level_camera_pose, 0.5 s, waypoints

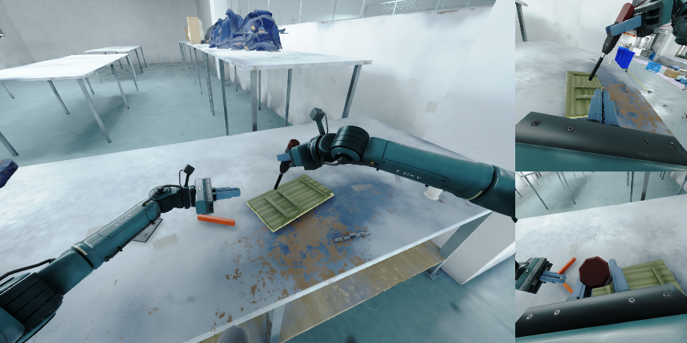R 84 290 497, -48 53 70, 83 0 56, 30. L -66 398 457, 96 11 27, 27 0 -96, 2. Base. Camera 1288, 0 57 82, 100 0 0
R521573374452553570583500556030 L483599364596511527527500404002 B500500500

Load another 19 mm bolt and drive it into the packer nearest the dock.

R496558372461572558583500556000 L483599364596511527527500404000
